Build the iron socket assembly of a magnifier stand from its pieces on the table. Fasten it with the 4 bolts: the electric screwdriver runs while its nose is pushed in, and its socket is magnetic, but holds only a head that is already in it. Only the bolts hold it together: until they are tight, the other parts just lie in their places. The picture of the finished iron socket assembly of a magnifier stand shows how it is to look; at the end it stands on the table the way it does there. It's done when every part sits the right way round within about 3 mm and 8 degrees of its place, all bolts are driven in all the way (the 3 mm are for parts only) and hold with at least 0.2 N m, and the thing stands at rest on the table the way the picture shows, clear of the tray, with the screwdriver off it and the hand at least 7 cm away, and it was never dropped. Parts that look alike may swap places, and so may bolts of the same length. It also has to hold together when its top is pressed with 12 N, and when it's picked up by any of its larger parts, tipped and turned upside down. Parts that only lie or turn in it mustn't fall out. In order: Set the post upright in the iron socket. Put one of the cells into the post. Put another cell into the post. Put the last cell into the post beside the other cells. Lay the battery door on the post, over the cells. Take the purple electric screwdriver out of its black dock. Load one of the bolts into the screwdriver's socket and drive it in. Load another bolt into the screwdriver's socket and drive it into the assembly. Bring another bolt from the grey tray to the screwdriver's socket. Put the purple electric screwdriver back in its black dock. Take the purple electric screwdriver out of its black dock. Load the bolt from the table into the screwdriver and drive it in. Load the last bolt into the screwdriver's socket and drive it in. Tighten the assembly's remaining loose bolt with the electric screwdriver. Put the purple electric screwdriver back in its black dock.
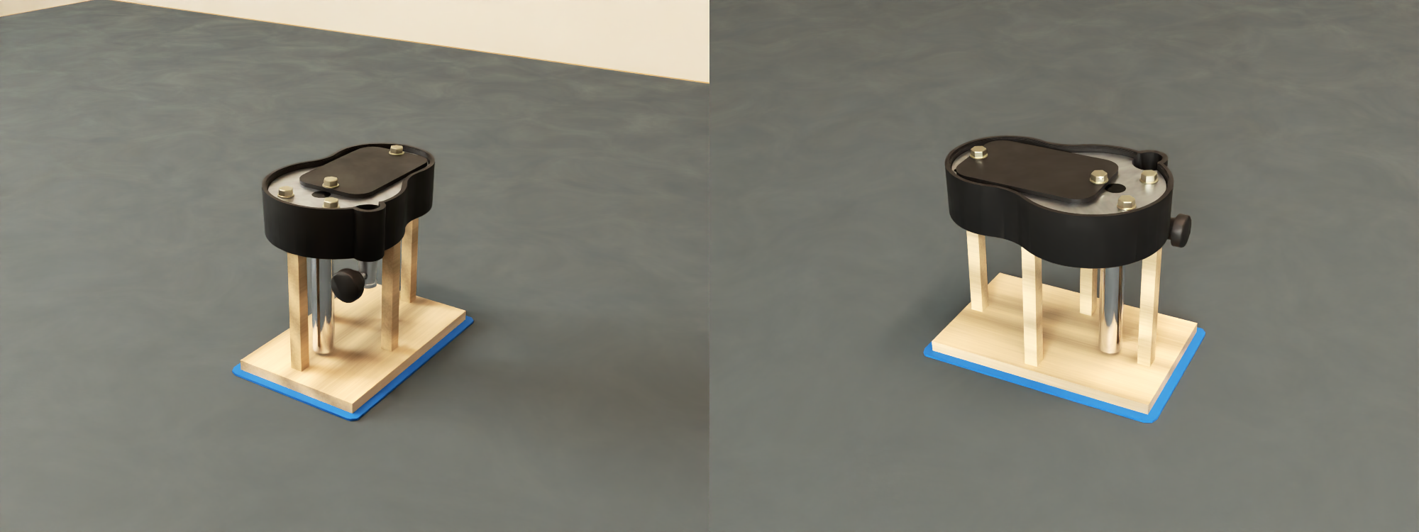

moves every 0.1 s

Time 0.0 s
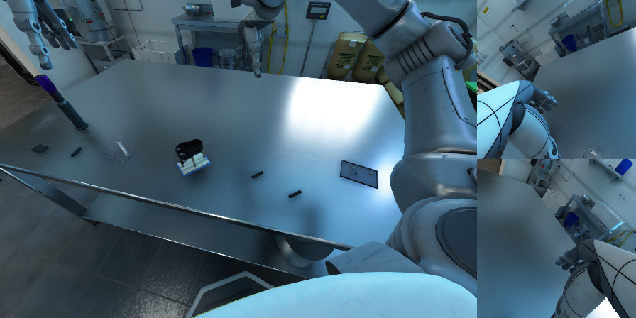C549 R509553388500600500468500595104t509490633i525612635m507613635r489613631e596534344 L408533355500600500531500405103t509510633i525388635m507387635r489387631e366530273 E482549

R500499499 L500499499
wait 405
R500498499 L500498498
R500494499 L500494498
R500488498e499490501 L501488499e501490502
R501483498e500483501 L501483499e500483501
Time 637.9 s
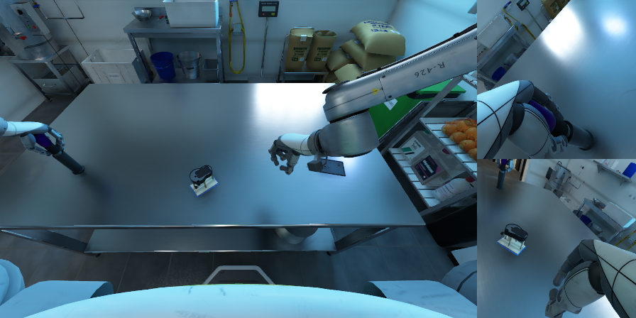C552 R535613331490599495439497579000t518539622i519562624m506547580r489543572e619504307 L325629361493599489466487407021t516466632i525427634m506430633r489455561e354544273 E500552

Lt501471488r499499499
Lt501471488r499499499
Lt501471488
Lt501471488
Lt501471488
Lt501471488
Lt500471488
Lt500471488
Lt500471488
Lt500471488
Lt500471488
Lt500471488
Lt500471488
Lt500471488
Lt499471488
Lt499471488
Lt499471488
Lt499471488
Lt499471488
Lt499471488
Lt499472488
Lt499472488
Lt498472488
Lt498472488
Lt498472488
Lt498472488
Lt498472488
Lt498472488
Lt498472488
Lt497472488
Lt497472488
Lt497472488
Lt497472488
Lt497472488
Lt497472489
Lt497472489
Lt497472488
Lt496472488
Lt496472488
Lt496472489
Lt496472489
Lt496472489
Lt496472488
Lt496472488
Lt495472489
Lt495472489
Lt495472489
Lt495472489
Lt495472489
Lt495472489
Lt495472488
Lt495472488
Lt494472489
Lt494472489
Lt494472489
Lt494472489
Lt494472489
Lt494472489
Lt494472489
Lt493472489
Lt493472489
Lt493472489
Lt493472489
Lt493472489
Lt493472489
Lt493472489
Lt493472489
Lt492472489
Lt492472489
Lt492472489
Lt492472489
Lt492472489
Lt492472489
Lt492473489
Lt491473489
Lt491473489
Lt491473489
Lt491473489
Lt491473489
Lt491473489
Lt491473489
Lt491473489
Lt491473489
Lt491473489
Lt491473489
Lt491473489m501513494
Lt491473489
L500503497t491473489m500513494
Lt491472488
Lt491472488
Lt491473488
Lt491473489i498517495
Lt491473489
Lt491473489
Lt491473489
Lt491473489
Lt491473489i498516494
Lt491473489
Lt491473489
Lt491473489i498516495
Lt491473489
Lt491473489
Lt491473489
Lt491473489
Lt491473489
Lt491473489
Lt491473489
Lt491473489
Lt491473489
Lt491473489
Lt491473489
Lt491473489
Lt491473489
Lt491473489
Lt491473489
Lt491473489
Lt491473489
Lt491473489
Lt491473489
Lt491473489
Lt491473489
Lt491473489
Lt491473489
Lt491473489
Lt491473489
Lt491473489
Lt491473489
Lt491473489
Lt491473489
Lt491473489i497516494
Lt491473489
Lt491473489
Lt491473489
Lt491473489
Lt491473489
Lt491473489
Lt491473489
Lt492473489
Lt492473489
Lt492473489
Lt492473489
Lt492473489
Lt492473489
Lt492473489
Lt492473489
Lt492473489
Lt492473489
Lt492473489
Lt492473489
Lt492473489
Lt492473489
Lt492473489
Lt492473489
Lt492473489
Lt492473489i498517494
Lt492473489
Lt492473489
Lt492473490
Lt492473490
Lt492473489
Lt492473489
Lt492473489
Lt492473489
Lt492473489
Lt492473489
Lt492473489
Lt492473489
Lt492473489
Lt492473489
Lt492473489
Lt492473489
Lt492473489
Lt492473489
Lt492473489
Lt492473489
Lt492473489
Lt492473489
Lt492473489
Lt492473489
Lt492473489
Lt492473489
Lt492473489
Lt492473489
Lt492473489
Lt492473489
Lt492473489
Lt492473489i496517494
Lt492473489
Lt492473489i497517494
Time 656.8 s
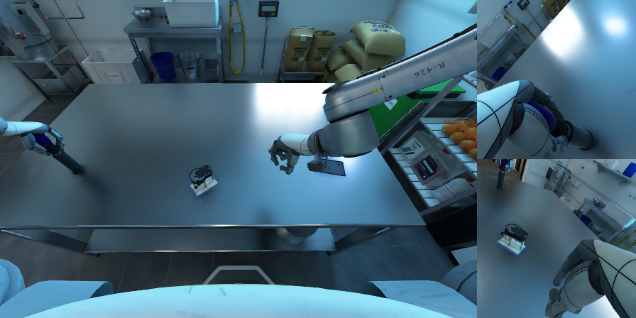C552 R535613331490599495439497579000t518539622i519562624m506547580r489543572e619504306 L325629361493599489466487407021t516466632i526428634m507430633r488454560e354544273 E500552

Lt492473489
Lt492473489
Lt492473489
Lt492473489
Lt492473489
Lt492473489
Lt492473489
Lt492473489
Lt492473489
Lt492473489
Lt492473489
Lt492473489
Lt492473489
Lt492473489
Lt492473490
Lt492473490
Lt492473489
Lt492473489
Lt492473489
Lt492473489
Lt492473489
Lt492473489
Lt492473489
Lt492473489
Lt492473489
Lt492473489
Lt492473489
Lt492473489
Lt492473489
Lt492473489
Lt492473489
Lt492473490
Lt492473490
Lt492473489
Lt492473489
Lt492473489
Lt492473489
Lt492473489
Lt492473489
Lt492473489
Lt492473489
Lt492473490
Lt492473490
Lt492473489
Lt492473489
Lt492473489
Lt492473489
Lt492473489
Lt492473489
Lt492473489
Lt492473490
Lt492473490
Lt492473489
Lt492473489
Lt492473489
Lt492473489
Lt492473489
Lt492473489
Lt492473489
Lt492473490
Lt492473490
Lt492473489
Lt492473489
Lt492473489
Lt492473489
Lt492473489
Lt492473489i497518494
Lt492473489
Lt492473490
Lt492473490
Lt492473489
Lt492473489
Lt492473489
Lt492473489
Lt492473489
Lt492473489
Lt492473489
Lt492473489
Lt492473489
Lt492473489
Lt492473489
Lt492473489
Lt492473489
Lt492473489
Lt492473489
Lt492473489
Lt492473489
Lt492473489
Lt492473489
Lt492473489
Lt492473489
Lt492473489
Lt492473489
Lt492473489
Lt492473489
Lt492473489
Lt492473489
Lt492473489
Lt492473489
Lt492473489
Lt492473489
Lt492473489
Lt492473489
Lt492473489
Lt492473489
Lt492473489
Lt492473489
Lt492473489
Lt492473489
Lt492473489
Lt492473489
Lt492473489
Lt492473489
Lt492473489
Lt492473489
Lt492473489
Lt492473489
Lt492473489
Lt492473489
Lt492473489
Lt492473489
Lt492473489
Lt492473489
Lt492473489
Lt492473489
Lt492473489
Lt492473489
Lt492473489
Lt492473489
Lt492473489
Lt492473489
Lt492473489
Lt492473489
Lt492473489
Lt492473489
Lt492473489
Lt492473489
Lt492473489
Lt492473489
Lt492473489
Lt492473489
Lt492473489
Lt492473489m500513494
Lt492473489
Lt492473489
Lt492473489
Lt492473489
Lt492473489
Lt492473489
Lt492473489
Lt492473489
Lt492473489
Lt492473489
Lt492473489
Lt492473489
Lt492473489
Lt492473489
Lt492473489
Lt492473489
Lt492473489
Lt492473489
Lt492473489
Lt492473489
Lt492473489
Lt492473489
Lt492473489
Lt492473489
Lt492473489
Lt492473489
Lt492473489
Lt492473489
Lt492473489
Lt492473489
Lt492473489
Lt492473489
Lt492473489
Lt492473489
Lt492473489
Lt492473489
Lt492473489
Lt492473489
Lt492473489
Lt492473489
Lt492473489
Lt492473489
Lt492473489
Lt492473489
Lt492473489
Lt492473489
Lt492473489
Lt492473489
Lt492473489
Lt492473489
Lt492473489
Lt492473489
Lt492473489
Lt492473489
Lt492473489
Lt492473489
Lt492473489
Lt492473489
Lt492473489
Lt492473489
Lt492473489
Lt492473489
Lt492473489
Lt492473489
Lt492473489
Lt492473489
Lt492473489
Lt492473489
Lt492473489
Lt492473489
Lt492473489
Lt492473489
Lt492473489
Lt492473489
Lt492473489
Lt492473489
Lt492473489
Lt492473489
Lt492473489
Lt492473489
Lt492473489
Lt492473489
Lt492473489
Lt492473489
Lt492473489
Lt492473489
Lt492473489
Lt492473489
Lt492473489
Lt492473489
Lt492473489
Lt492473489
Lt492473489
Lt492473489
Lt492473489
Lt492473489
Lt492473489
Lt492473489
Lt492473489
Lt492473489
Lt492473489
Lt492473489
Lt492473489
Lt492473489
Lt492473489
Lt492473489
Lt492473489
Lt492473489
Lt492473489
Lt492473489
Lt492473489
Lt492473489
Lt492473489
Lt492473489
Lt492473489
Lt492473489
Lt492473489
Lt492473489
Lt492473489
Lt492473489
Lt492473489
Lt492473489
Lt492473489
Lt492473489
Lt492473489
Lt492473489
Lt492473489
Lt492473489
Lt492473489
Lt492473489
Lt492473489
Lt492473489
Lt492473489
Lt492473489
Lt492473489
Lt492473489
Lt492473489
Lt492473489
Lt492473489
Lt492473489
Lt492473489
Lt492473489
Lt492473489
Lt492473489
Lt492473489
Lt492473489
Lt492473489
Lt492473489
Lt492473489
Lt492473489
Lt492473489
Lt492473489
Lt492473489
Lt492473489
Lt493473489
Lt493473489
Lt493473489
Lt493473489
Lt493473489
Lt493473489
Lt493473489
Lt493473489i498517494
Lt493473489
Lt493473489
Lt493473489
Lt493473489
Lt493473489
Lt493473489
Lt493473489
Lt493473489
Lt493473489
Lt493473489
Lt493473489
Lt493473490
Lt493473490
Lt493473489
Lt493473489
Lt493473489
Lt493473490
Lt493473490
Lt493473490
Lt493473489
Lt493473489
Lt493473489
Lt493473490
Lt493473490
Lt493473490
Lt493473489
Lt493473489
Lt493473489
Lt493473490
Lt493473490
Lt493473490
Lt493473490
Lt493473489
Lt493473489
Lt493473490
Lt493473490
Lt493473490
Lt493473490
Lt493473490
Lt493473489
Lt493473489
Lt493473489
Lt493473490i496517494
Lt493473490
Lt493473490
Lt493473489i497518493
Lt493473489
Lt493473489
Lt493473489
Lt493473489
Lt493473490
Lt493473490
Lt493473490
Lt493473489
Lt493473489
Lt493473489
Lt493473489
Lt493473489
Lt493473489
Lt493473490
Lt493473490
Lt493473489
Lt493473489
Lt493473489
Lt493473489
Lt493473489
Lt493473489
Lt493473489
Lt493473489
Lt493473489
Lt493473489
Lt493473489
Lt493473489
Lt493473489
Lt493473489
Lt493473489
Lt493473489
Lt493473489
Lt493473489
Lt493473489
Lt493473489i498517494
Lt493473489
Lt493473489
Lt493473489
Lt493473489
Lt493473489
Lt493473489
Lt493473489
Lt493473489
Lt493473489
Lt493473489
Lt493473489
Lt493473489
Lt493473489
Lt493473489
Lt493473489
R504501503500503500500 L501502497t493473489
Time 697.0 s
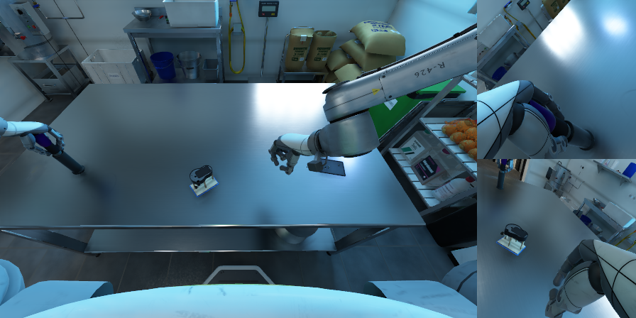C552 R535613331490599495439497579000t518539622i519562624m506547580r489543572e619504306 L325629361492599489466487407020t516466632i527429634m507430633r488454560e354544273 E500552

R509503510499508500500 L501499496t493473489
R516506518499515499500 L501493496t493473489
R522509526499522498500 L501485497t493473490
R526511530499525497500t500499500i500501500 L501474497t493473490
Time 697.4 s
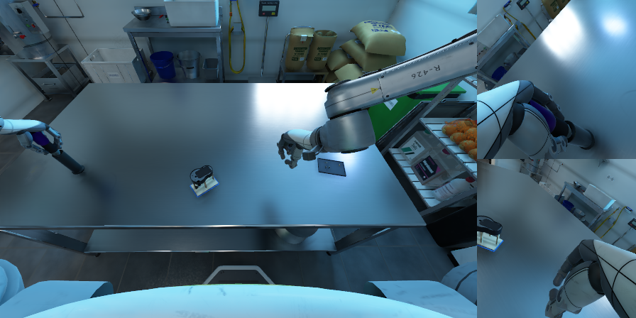C552 R543616340491599496462500592000t518539622i519562624m506547580r489543572e622508306 L325626360492599488466486407021t516466632i527428634m507430633r488454560e355542272 E500552

R527512530499526497500e496511510 L501465497t493473489
R526512529499527497500 L500461497t493473489
R524513528500527497500 L501460498t493473489
R525513527500527498500 L502460498t493473489
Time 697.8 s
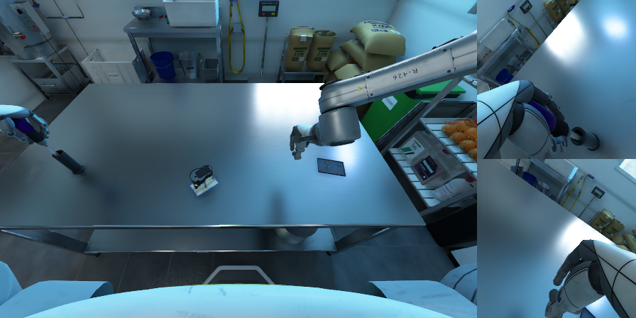C552 R553622353493600497501503600000t518538622i519563624m506547580r489543572e620513310 L325610360492599489466487407021t516466632i527428634m507430633r488454560e354535269 E500552

R527512525500527498500e491511512 L503460498t493473489
R528511523500527497500i500501500 L509463497499501500500t493473489
R528511520500527497500 L518470497499503500500t493473489
R527511518500527498500 L530477496499505499500t493473489
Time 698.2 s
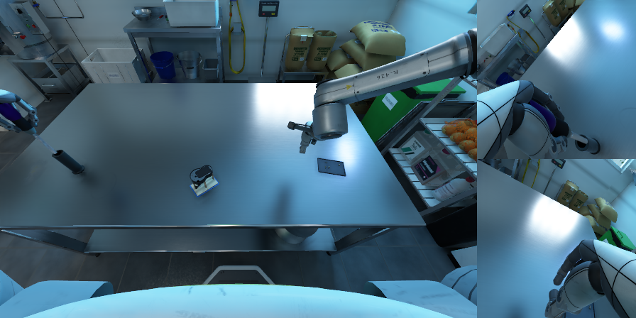C552 R565627363495600498540504591001t518538622i519564624m506547580r489543572e618517314 L330596359492599489463486408020t516466632i527429634m507430633r488454560e354528265 E500552

R527512516500527498500 L542484494500507499500t493473489
R526512514500526497500t500499500 L548487492500508499500t493473489
R526512511500526497500 L550489492500509498500t493473489
R526512509500527498500t500499500 L551490492500509498500t493473489
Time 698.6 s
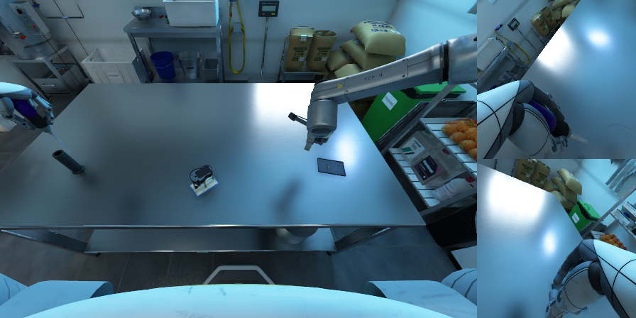C552 R576632370497600499573502568002t518538622i519564624m506547580r489543572e615523318 L350592356491599490452487413020t516466632i527429634m507430633r488454560e354523258 E500552

R526512507501527498500e490514510 L551491493500509498500t493473489
R526512504501526498500 L552491493500509498500t493473489e501494499
R526511502501526498500 L551492493500509499500t493473489
R527512500501527498500t500499500i500501500 L551492493500509499500t493473489
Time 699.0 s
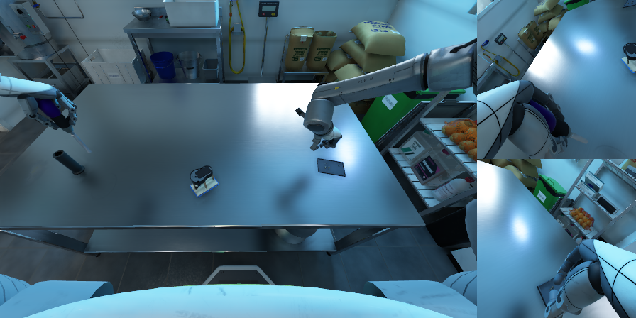C552 R587638372500600501594500534002t517537622i519564624m506547580r489543572e613529321 L372589354491599491441487420020t516466632i527429634m507430633r488454560e354521255 E500552

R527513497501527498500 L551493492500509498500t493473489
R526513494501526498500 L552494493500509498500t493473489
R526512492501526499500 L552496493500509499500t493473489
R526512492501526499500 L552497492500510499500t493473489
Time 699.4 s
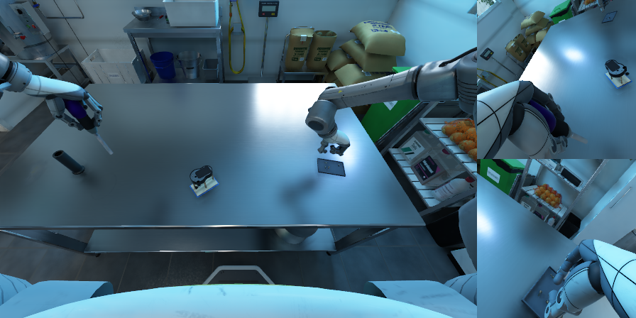C552 R598644370502600502600498494003t517537622i519565624m506547580r489543572e614536321 L393588351490599492431488429020t516466632i527429634m507430633r488454560e354520257 E500552

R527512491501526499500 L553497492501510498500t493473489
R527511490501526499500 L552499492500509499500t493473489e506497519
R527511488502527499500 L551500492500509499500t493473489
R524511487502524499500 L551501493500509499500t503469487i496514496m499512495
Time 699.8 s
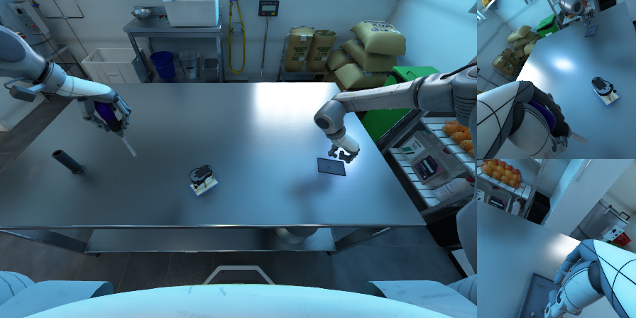C552 R610648365505600503590497456003t517537622i519565624m506547580r489543572e617543320 L415588348491599494422489439020t516466632i527429634m507430633r488454560e356519264 E500552

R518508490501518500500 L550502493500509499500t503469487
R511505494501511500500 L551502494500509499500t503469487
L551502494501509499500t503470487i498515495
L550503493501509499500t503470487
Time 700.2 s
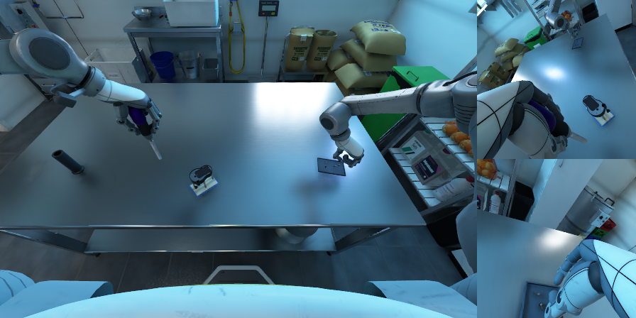C552 R613650364506600503583497444003t517537622i519565624m506547580r489543572e619546318 L437590346490599496414490450020t516466632i526428634m507430633r488454560e360518276 E500552

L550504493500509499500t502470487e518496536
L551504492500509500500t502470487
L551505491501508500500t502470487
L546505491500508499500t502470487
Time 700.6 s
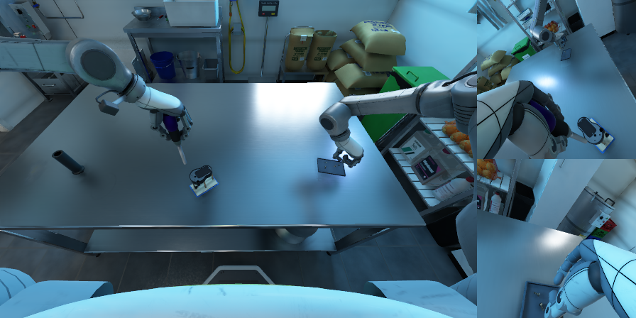C552 R613651364506600503583497444003t517537622i519565624m506547580r489543572e618546318 L459593343490599497408489462020t516466632i526428634m507430633r488454560e368517291 E500552

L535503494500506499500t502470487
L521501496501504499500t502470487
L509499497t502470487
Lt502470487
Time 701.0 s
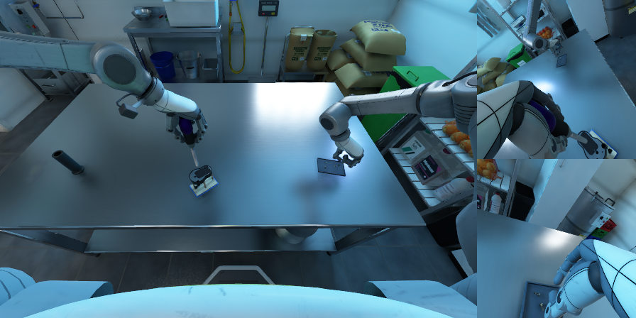C552 R613651363506600504583497444003t517537622i519565624m506547580r489543572e618546318 L467594342490599498406490466020t516466632i526428634m507430633r488454560e374517298 E500552

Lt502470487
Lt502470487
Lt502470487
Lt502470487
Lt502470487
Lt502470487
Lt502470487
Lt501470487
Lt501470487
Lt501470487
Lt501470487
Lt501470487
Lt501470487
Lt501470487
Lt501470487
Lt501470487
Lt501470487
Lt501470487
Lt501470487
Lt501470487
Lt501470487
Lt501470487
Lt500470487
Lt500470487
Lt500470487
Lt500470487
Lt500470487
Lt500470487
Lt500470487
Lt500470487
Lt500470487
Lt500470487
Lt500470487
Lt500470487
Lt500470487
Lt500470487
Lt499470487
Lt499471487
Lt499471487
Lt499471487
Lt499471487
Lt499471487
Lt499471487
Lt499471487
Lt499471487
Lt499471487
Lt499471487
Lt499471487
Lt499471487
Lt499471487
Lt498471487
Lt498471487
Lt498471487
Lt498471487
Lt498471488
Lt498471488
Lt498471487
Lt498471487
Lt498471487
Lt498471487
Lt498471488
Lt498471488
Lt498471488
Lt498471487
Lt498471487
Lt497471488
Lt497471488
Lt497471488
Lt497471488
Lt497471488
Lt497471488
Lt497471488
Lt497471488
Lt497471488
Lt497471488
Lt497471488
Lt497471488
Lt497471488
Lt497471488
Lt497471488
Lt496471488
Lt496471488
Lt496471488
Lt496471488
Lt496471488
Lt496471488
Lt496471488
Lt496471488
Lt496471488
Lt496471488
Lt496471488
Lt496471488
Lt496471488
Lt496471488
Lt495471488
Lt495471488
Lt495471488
